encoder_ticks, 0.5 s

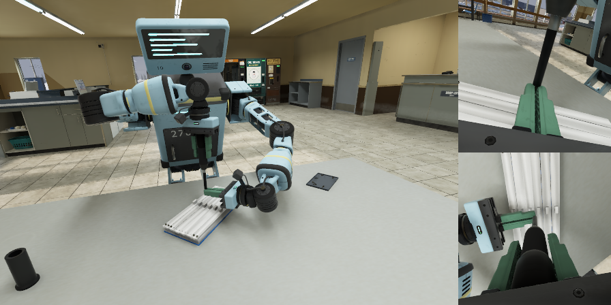R joints 128 13 -84 95 -82 98 119, 466 -1 233, 2 -1 -100, -59 -81 0, 34. L joints 101 19 -101 58 -11 85 -113, 473 7 91, -63 -77 -10, -77 64 -1, 3. Torso joints 372. Base. Camera 1173 -84 474, -92 23 -32, 25 97 -4
3508,2194,1095,3129,1116,3159,3402,34,3201,2266,898,2712,1927,3020,760,3,372,0,0,2048

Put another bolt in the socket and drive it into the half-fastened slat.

3506,2196,1093,3131,1113,3157,3403,0,3199,2265,900,2708,1930,3024,759,18,372,0,0,2048
